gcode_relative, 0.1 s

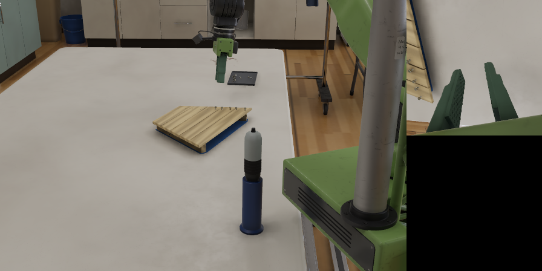R 863 87 836, -9 13 -99, 96 -25 -12, 30. Base. Camera -717 714 1381, 86 -31 -39, -35 -94 -2

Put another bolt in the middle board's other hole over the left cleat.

G91 G1 X15.8 Y-10.1 Z0.9 A3.9 B-0.5 C1.4 S30.0
